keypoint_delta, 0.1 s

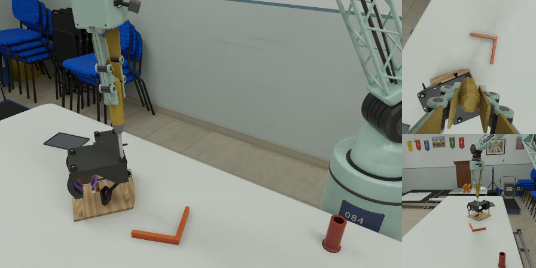R -210 326 778, 3 100 -2, -18 -1 -98, 31. Base. Camera 1461, 1 49 87, 100 -2 0

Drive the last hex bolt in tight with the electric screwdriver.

R500504503494500465506500527
